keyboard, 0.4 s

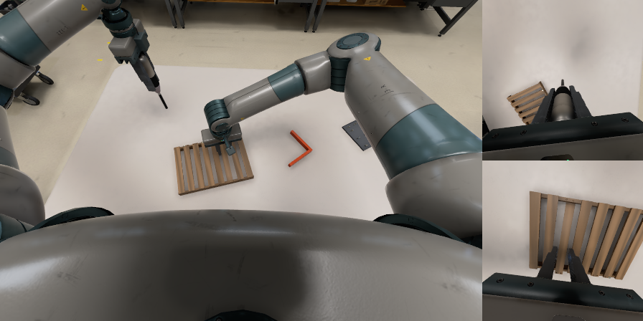R -69 646 341, -3 99 10, -97 -1 -24, 28. L -310 446 505, 0 100 -1, 5 1 100, 36. Base. Camera 710, 0 91 42, 100 0 0

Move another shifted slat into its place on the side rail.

L> x35
